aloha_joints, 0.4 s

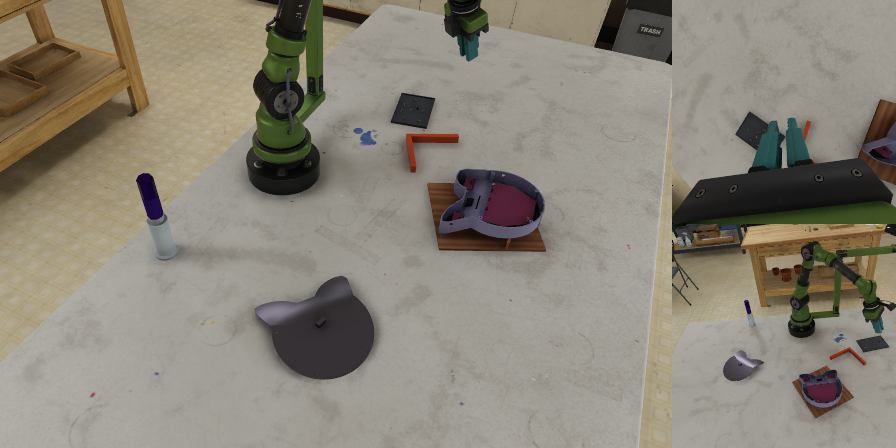R joints -52 12 -8 100 -3 57 150, 305 346 222, 15 34 -93, 80 -59 -9, 13. Camera 542 -841 811, -31 64 -70, 90 44 1
[-0.905, 0.202, -0.137, 1.752, -0.045, 0.995, 2.612, 0.14]

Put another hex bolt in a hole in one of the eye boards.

[-0.953, 0.145, -0.022, 1.970, 0.143, 0.688, 2.481, 0.14]
